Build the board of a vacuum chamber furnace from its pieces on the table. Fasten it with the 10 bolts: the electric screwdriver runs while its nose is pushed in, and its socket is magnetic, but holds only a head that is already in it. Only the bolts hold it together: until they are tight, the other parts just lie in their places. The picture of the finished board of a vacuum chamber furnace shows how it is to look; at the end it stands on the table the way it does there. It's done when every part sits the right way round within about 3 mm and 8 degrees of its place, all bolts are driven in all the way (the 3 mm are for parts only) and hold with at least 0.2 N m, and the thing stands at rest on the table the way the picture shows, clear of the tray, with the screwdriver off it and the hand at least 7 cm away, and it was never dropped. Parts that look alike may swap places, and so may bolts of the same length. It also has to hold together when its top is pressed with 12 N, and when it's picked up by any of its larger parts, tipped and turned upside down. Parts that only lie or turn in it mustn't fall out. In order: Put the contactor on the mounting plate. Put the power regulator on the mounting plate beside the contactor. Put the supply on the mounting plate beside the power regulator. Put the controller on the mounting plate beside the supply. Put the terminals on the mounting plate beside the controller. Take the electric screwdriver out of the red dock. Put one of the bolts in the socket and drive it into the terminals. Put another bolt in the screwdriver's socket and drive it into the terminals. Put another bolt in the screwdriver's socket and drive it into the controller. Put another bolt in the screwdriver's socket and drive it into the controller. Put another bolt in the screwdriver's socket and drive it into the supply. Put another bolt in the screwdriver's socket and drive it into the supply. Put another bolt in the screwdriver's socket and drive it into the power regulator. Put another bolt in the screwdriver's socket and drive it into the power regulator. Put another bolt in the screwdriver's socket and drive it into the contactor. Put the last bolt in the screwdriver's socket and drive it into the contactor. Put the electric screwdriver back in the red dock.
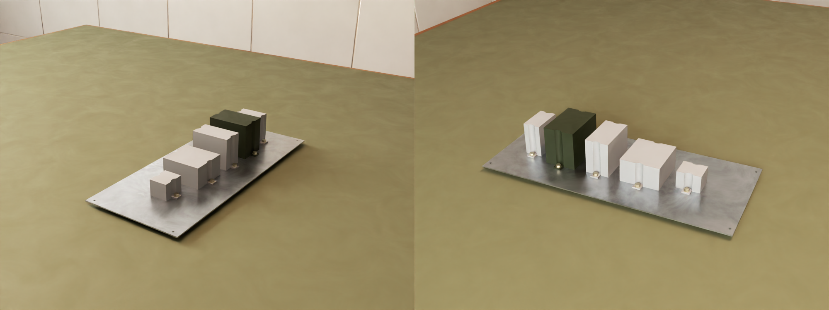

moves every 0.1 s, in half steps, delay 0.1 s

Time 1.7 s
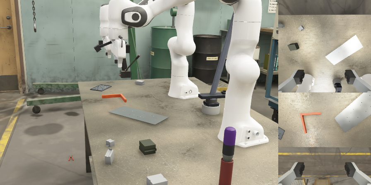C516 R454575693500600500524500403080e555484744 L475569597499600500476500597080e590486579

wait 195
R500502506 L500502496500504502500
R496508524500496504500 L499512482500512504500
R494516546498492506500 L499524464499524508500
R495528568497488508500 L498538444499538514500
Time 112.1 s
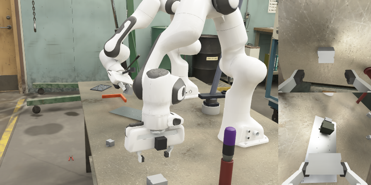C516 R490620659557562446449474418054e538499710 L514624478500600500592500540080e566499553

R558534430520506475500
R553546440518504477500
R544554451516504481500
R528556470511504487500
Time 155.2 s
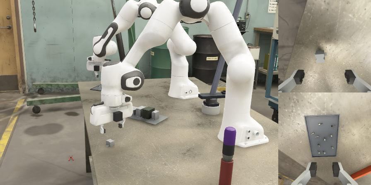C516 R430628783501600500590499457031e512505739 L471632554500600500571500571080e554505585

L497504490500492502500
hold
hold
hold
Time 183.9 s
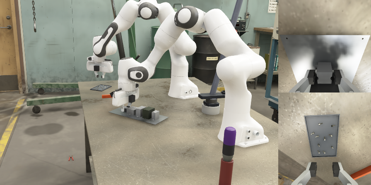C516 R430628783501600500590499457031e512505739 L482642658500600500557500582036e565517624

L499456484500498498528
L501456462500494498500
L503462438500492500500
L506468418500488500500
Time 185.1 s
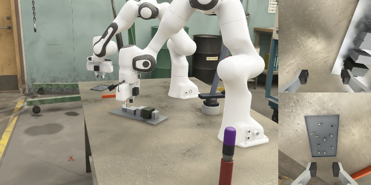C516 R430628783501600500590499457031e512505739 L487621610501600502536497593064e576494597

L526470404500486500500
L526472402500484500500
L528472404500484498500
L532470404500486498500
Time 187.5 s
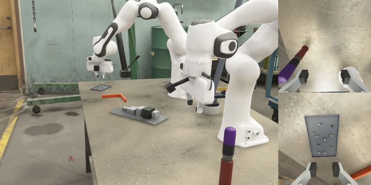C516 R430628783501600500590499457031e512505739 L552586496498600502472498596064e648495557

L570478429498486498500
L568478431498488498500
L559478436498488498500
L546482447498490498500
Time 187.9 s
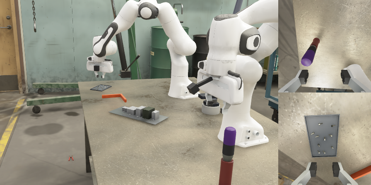C516 R430628783501600500590499457031e512505739 L567581481499600500462499592064e650496560

L531488464498492500500e502500500
L515494483
hold
hold
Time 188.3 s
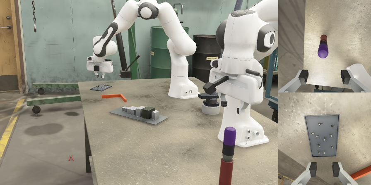C516 R430628783501600500590499457031e512505739 L572579474499600500458500591064e651496560

hold
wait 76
L500508498
L500526498
L500548498
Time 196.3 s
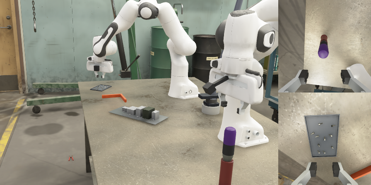C516 R430628783501600500590499457031e512505739 L572581474499600500458500591064e650495560

L502564498
L504570498e478494478
L504562498
L504552498
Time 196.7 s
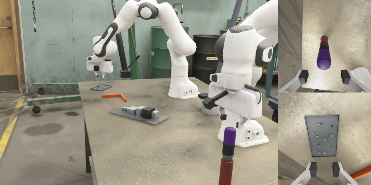C516 R430628783501600500590499457031e512505739 L573595474499600500458500591064e644494555

L502544498
L500536500
L500526500
L500516500
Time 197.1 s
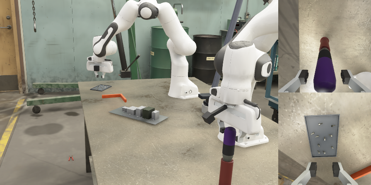C516 R430628783501600500590499457031e512505739 L573603474499600500458500591064e640493552

hold
L500502500
L500500500500500500460
L500500500500500498460
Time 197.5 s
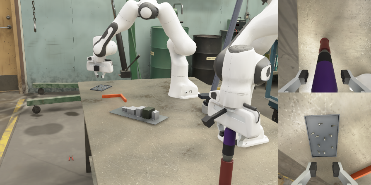C516 R430628783501600500590499457031e512505739 L573604474499600500458500591064e639492552

L500500500500500500460
hold
L500500500500500500460
L500500500500500500463
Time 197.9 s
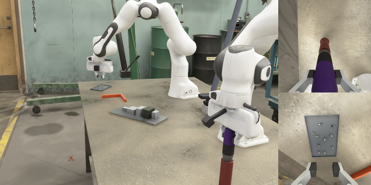C516 R430628783501600500590499457031e512505739 L573604474500600500458500591037e639492552

hold
hold
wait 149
R500500500500500500470
R502502502500494500500 L500490500
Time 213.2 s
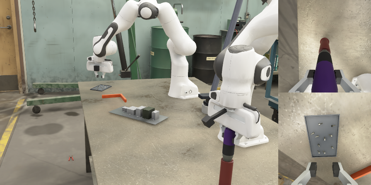C516 R430628783501600500590499457030e512505739 L573604474499600500458500591037e639492552

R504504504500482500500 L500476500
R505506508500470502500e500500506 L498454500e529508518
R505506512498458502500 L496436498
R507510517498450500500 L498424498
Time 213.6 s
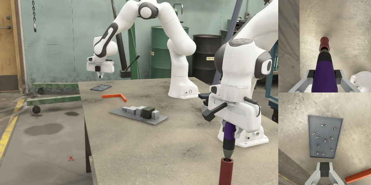C516 R431629784500600499598500478000e512505741 L573596474499600499458500591037e644493555

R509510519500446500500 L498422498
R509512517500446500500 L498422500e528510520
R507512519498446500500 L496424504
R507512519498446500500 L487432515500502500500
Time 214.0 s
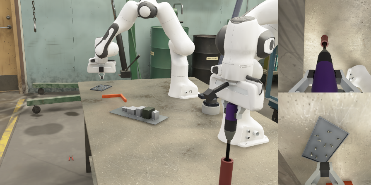C516 R432631788501600499598500520000e511505746 L573580474499600499458500591037e650495560

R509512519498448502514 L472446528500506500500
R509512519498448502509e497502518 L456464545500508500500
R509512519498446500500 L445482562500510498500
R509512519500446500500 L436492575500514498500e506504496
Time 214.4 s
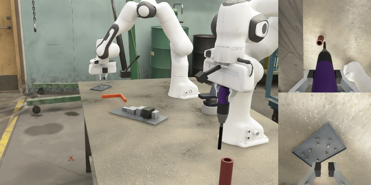C516 R434634792501600497582501558012e510506751 L564572483500600499463501593037e652496563

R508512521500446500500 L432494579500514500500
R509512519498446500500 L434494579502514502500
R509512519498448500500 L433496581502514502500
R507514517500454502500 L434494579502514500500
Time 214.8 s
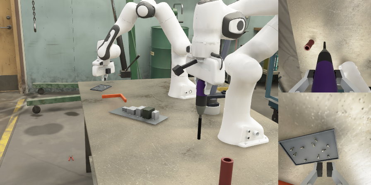C516 R436636796502600497551501586008e510506756 L550571501500600499473501596037e651496561

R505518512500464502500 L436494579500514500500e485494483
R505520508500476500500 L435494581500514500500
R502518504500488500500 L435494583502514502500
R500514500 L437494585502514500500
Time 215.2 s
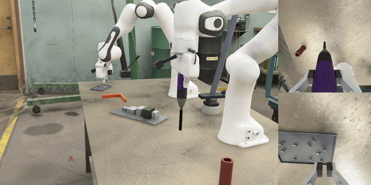C516 R437640798502600497532502595008e508508759 L536570519500600499483501598037e647494558

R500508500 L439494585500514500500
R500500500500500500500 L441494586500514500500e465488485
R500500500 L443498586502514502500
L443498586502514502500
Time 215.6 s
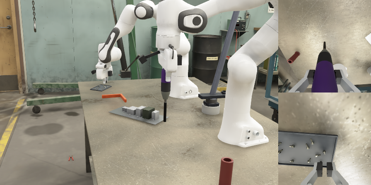C516 R437641798502600497532502595008e508509760 L523570537500600499493500600037e639491556

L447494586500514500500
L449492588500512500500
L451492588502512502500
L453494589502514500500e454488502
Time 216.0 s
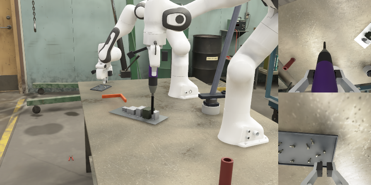C516 R437641798502600497532502595008e508509760 L512569557500600500503500600037e629487557

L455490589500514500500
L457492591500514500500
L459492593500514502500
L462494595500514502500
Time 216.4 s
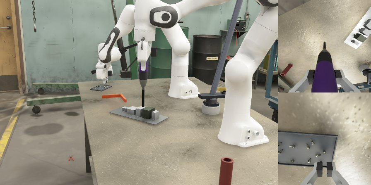C516 R437641798502600497532502595008e508509760 L503567577500600499513501599037e618485561

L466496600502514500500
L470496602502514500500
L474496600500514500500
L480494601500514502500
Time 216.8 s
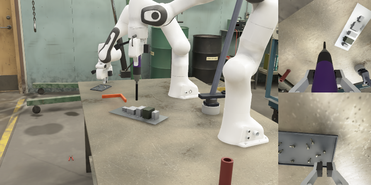C516 R437641798502600497532502595008e508509760 L496567602500600500525501597037e608483568

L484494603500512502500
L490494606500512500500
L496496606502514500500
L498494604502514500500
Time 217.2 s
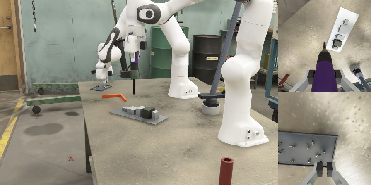C516 R437641798502600497532502595008e508509760 L494566622500600500533500594037e601484575

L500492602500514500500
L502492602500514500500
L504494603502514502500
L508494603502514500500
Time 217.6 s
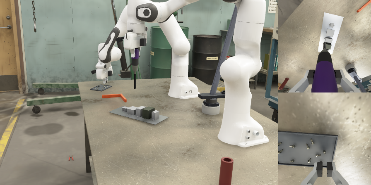C516 R437641798502600497532502595008e508509760 L495565644499600500543500590037e595485584

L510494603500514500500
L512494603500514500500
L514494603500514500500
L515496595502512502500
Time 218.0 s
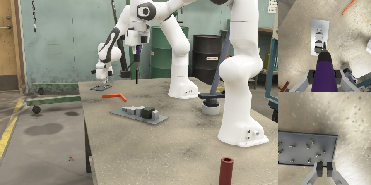C516 R437641798502600497532502595008e508509760 L498564667500600499552500585037e589488593

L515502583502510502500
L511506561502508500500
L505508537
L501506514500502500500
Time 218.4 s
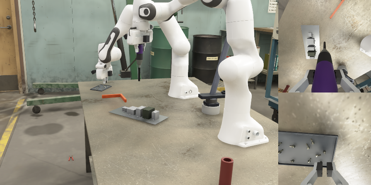C516 R437641798502600497532502595008e508509760 L500565681500600500557500582037e585490599

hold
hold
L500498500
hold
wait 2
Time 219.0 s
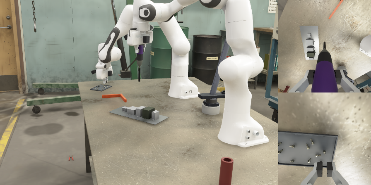C516 R437641798502600497532502595008e508509760 L500566681499600500557500582037e585491600

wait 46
R500500500500500500504
R494504502500502500500
R488508503500506500500
R483512507500508500500
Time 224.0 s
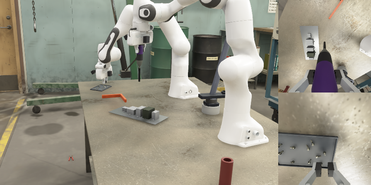C516 R435642799502600497534502594012e507510760 L500566681499600500557500582037e585491600

R481514507500508500500
R486512505500508502500
R490510503
R496508504500502500500
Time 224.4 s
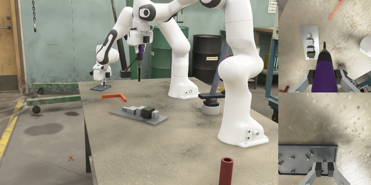C516 R432645800501600497539502592012e504513760 L500566681499600500557500582037e585491600

R500510500
R500508500e494506496
R500506500
R500504500
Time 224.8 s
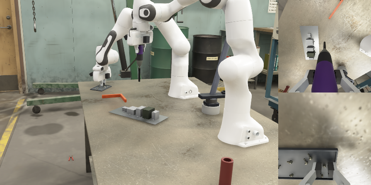C516 R432647800502600497539502592012e503514760 L500566681499600500557500582037e585491600

R500504500
hold
hold
R500500502500500500495
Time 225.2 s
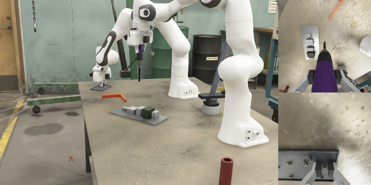C516 R432647800502600497539502592012e503514760 L500566681499600500557500582037e585491600

hold
hold
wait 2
R496500502
R492500503
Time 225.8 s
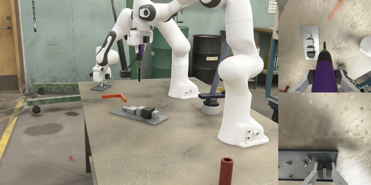C516 R432647800502600497539502592007e503515760 L500566681499600500557500582037e585491600

R488500505
R488500505
R488500505
R488500505
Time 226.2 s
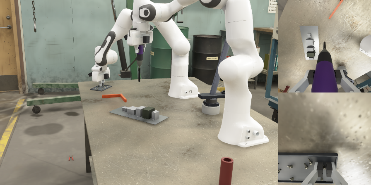C516 R429647801502600497539502592007e502516761 L500566681499600500557500582037e585491600

R492500503
R496500502500500502506
R498500500
R500500500500500500500
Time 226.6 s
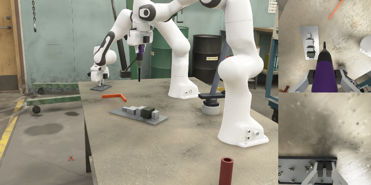C516 R428647802501600497539502592013e501517761 L500566681499600500557500582037e585491600

hold
hold
R504500498
R510500497
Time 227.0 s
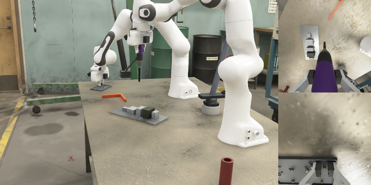C516 R429647802501600497539502592013e501517761 L500566681499600500557500582037e585491600

R512500495
R512500495
R514500495
R512500495
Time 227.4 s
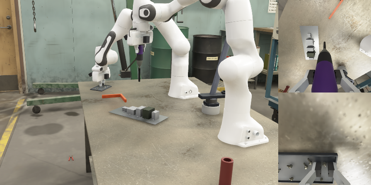C516 R432647801501600497539502592013e503515761 L500566681499600500557500582037e585491600

R510500497
R506502496
hold
R500500500
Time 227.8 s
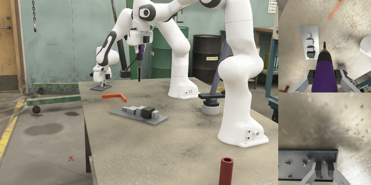C516 R433647800501600497539502592013e503514761 L500566681499600500557500582037e585491600

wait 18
R500500500500500500494
hold
hold
R500500500500500500497
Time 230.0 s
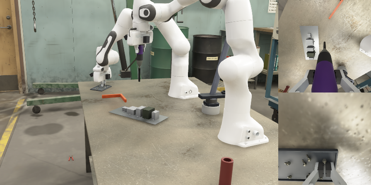C516 R433647800501600497539502592003e503514761 L500566681499600500557500582037e585491600

R500500500500500500503
hold
hold
hold
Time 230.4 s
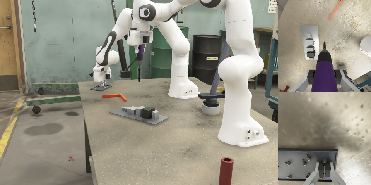C516 R433647800501600497539502592002e503514761 L500566681499600500557500582037e585491600

hold
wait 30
R500496500
R500490500
R500480500500502500500
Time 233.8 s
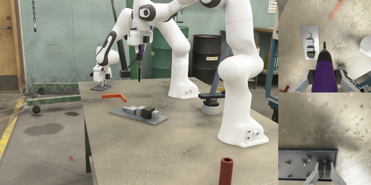C516 R433646800501600497539502592003e504514761 L500566681499600500557500582037e585491600

R502468496498508498500
R505458490494518494500
R507448485491530489500
R512444477489542485500
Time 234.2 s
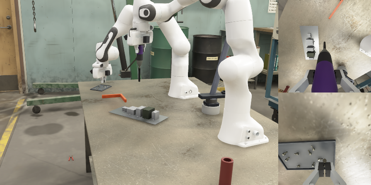C516 R434636798506599492555504583003e508509759 L500566681500600500557500582037e585491600

R512440469487548481500
R515442461488552479500
R518446455488552477500
R522454450488552475500
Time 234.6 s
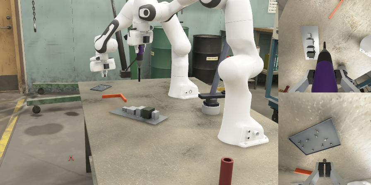C516 R437625790514597481580500559003e514503756 L500566681500600500557500582037e585491600

R528464444490552473500
R531472440492550471500
R529480436492548471500
R527488436492548469500e507494485
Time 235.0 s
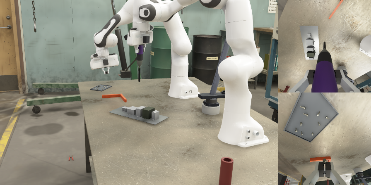C516 R443619778523592468596485525003e518499754 L500566681499600500557500582037e585491600

R529494434493548467500
R531498434495548465500
R529498434495546465500
R529500432497544464500
